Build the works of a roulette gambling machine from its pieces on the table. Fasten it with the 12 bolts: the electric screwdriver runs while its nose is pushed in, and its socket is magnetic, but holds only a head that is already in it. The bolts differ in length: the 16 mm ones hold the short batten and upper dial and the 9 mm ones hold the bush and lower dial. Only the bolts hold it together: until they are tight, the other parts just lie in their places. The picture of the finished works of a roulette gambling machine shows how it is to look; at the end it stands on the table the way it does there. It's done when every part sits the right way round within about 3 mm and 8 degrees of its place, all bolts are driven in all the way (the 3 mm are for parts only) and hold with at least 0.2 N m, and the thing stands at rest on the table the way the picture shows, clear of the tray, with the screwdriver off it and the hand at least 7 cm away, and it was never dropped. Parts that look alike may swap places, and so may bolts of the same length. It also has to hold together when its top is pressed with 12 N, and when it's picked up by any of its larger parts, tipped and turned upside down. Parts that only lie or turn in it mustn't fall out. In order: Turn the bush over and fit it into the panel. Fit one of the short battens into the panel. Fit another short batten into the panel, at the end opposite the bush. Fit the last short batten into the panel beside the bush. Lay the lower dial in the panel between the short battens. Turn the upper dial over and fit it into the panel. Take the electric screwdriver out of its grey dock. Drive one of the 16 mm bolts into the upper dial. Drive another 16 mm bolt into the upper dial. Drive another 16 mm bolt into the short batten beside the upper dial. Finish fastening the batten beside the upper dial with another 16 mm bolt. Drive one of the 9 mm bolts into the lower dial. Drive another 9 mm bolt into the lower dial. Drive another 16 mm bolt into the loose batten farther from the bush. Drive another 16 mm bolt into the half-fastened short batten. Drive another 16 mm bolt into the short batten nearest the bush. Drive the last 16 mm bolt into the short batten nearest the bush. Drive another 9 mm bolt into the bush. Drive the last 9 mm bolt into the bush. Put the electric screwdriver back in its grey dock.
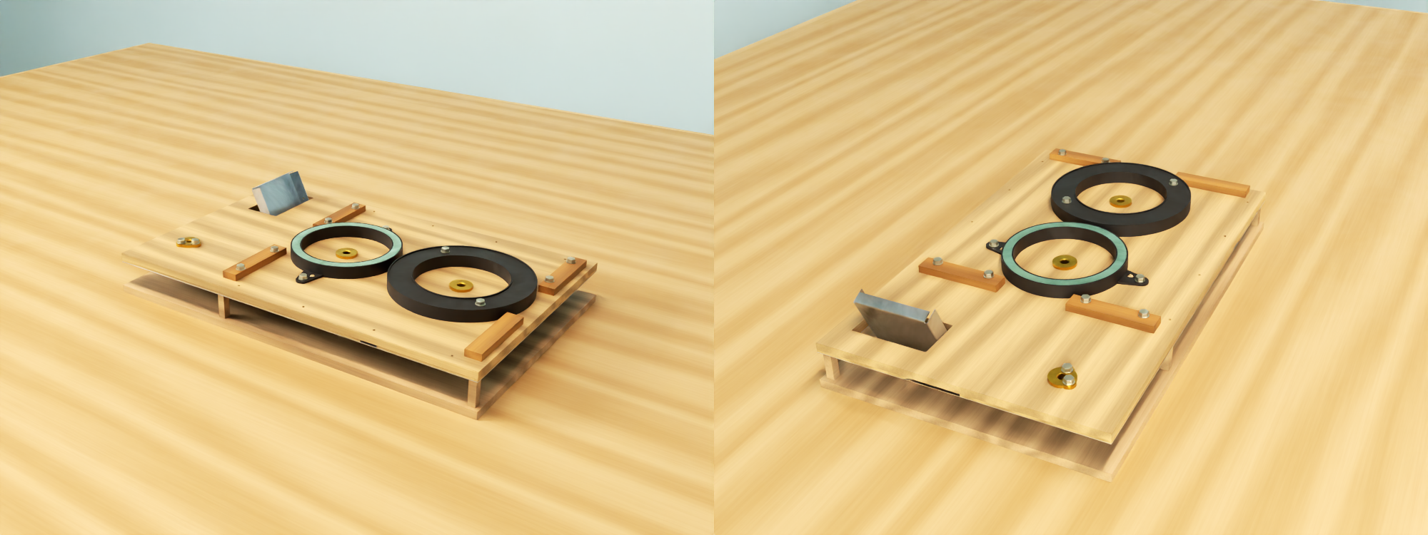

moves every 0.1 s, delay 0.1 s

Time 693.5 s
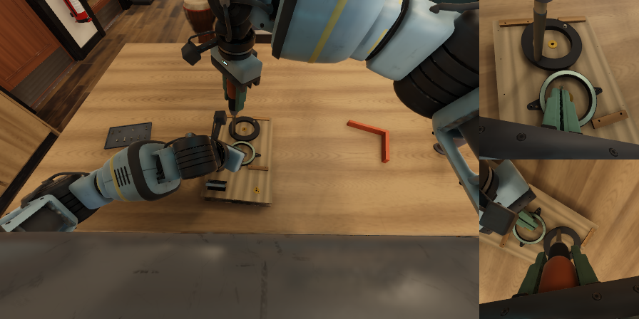C559 R498576337495600506440492580036e570531301 L500609323534574557586499449002e408591279

hold
hold
hold
hold
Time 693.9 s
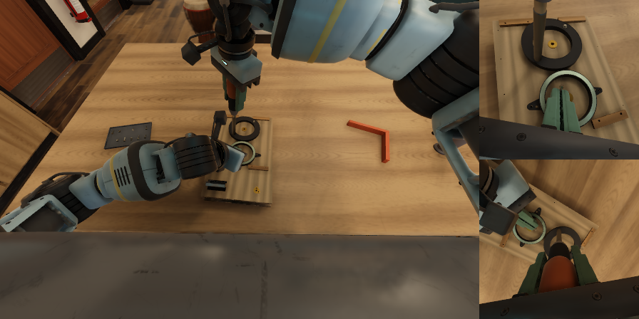C559 R498576337495600506440492580037e570531301 L500609323534574557586499449002e408591279

hold
hold
hold
hold
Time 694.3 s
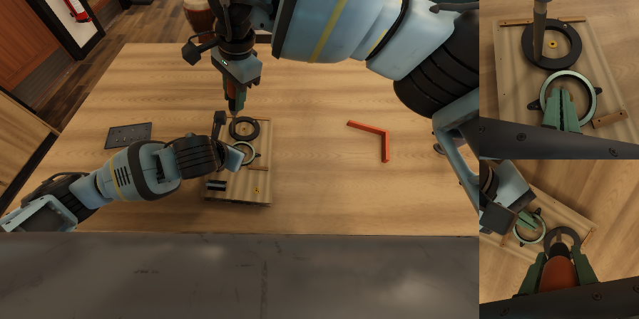C559 R498576337495600506440492580037e570531301 L500609323534574557586499449002e408591279

hold
hold
hold
hold
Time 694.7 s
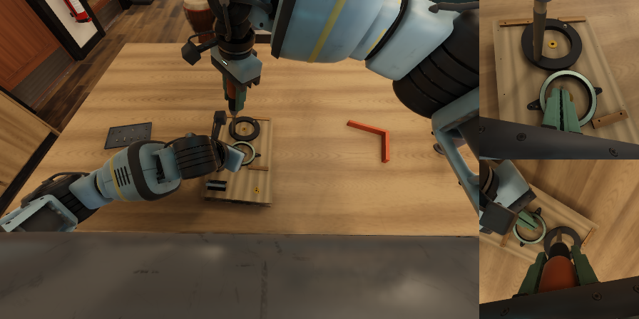C559 R498576337495600506440492580037e570531301 L500609323534574557586499449002e408591279

hold
hold
hold
hold
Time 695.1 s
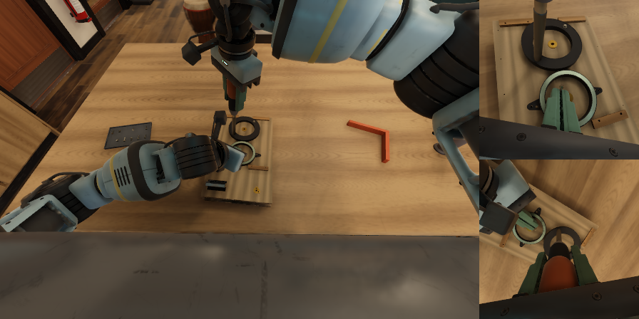C559 R498576337495600506440492580037e570531301 L500609323534574557586499449002e408591279

hold
hold
hold
hold
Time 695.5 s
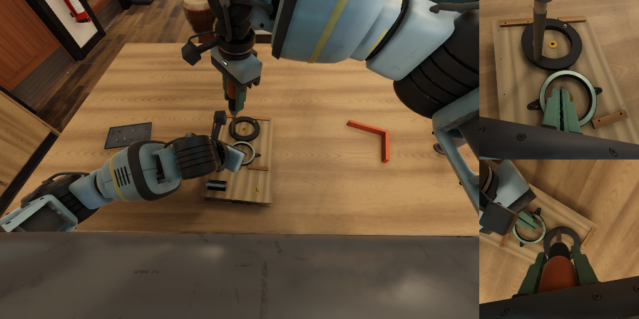C559 R498576337495600506440492580037e570531301 L500609323534574557586499449002e408591279

hold
hold
hold
R499501502
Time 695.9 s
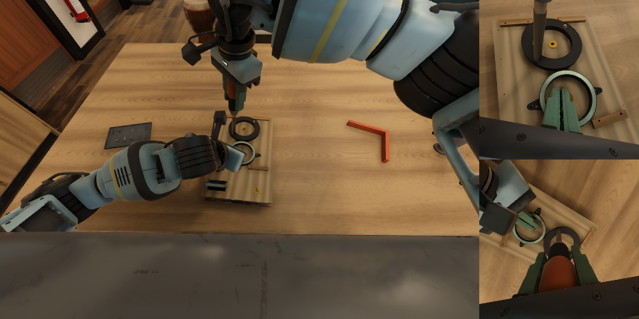C559 R498576337495600506440492580037e570531301 L500609323534574557586499449002e408591279

hold
R499500502
R499499502
R498498501
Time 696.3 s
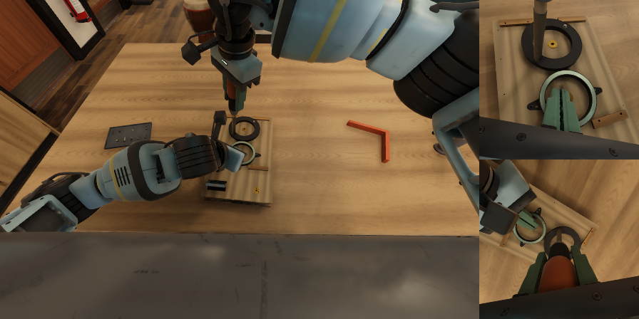C559 R498576337495600506440492580037e570531301 L500609323534575557586499449002e408591279

hold
hold
hold
hold
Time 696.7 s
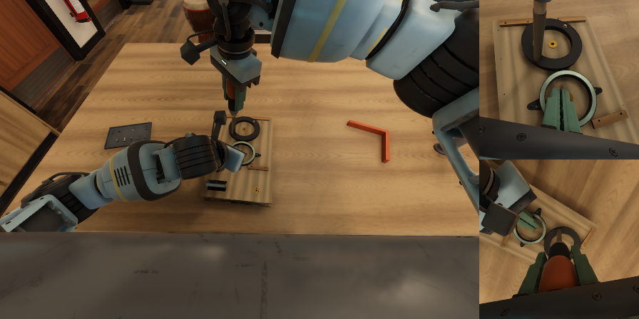C559 R498575337495600506440493580037e569531301 L500609323534575557586499449002e408591278

hold
hold
hold
hold
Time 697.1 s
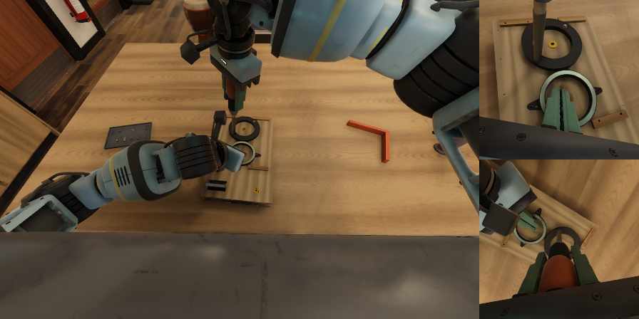C559 R498575337495600506440492580037e569531301 L500609323534575557586499449002e408591278

hold
R500500502
hold
hold
